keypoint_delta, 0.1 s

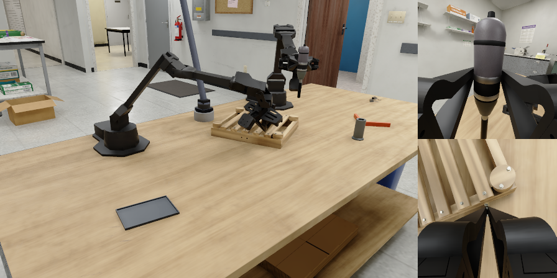R 217 431 1163, 19 88 43, 69 19 -70, 2. L 341 185 1187, -10 -11 -99, -99 0 11, 35. Camera 512, 0 37 93, 100 0 0

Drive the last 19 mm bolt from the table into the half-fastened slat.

R511499500526472531521471540 L496508491507503499487503501
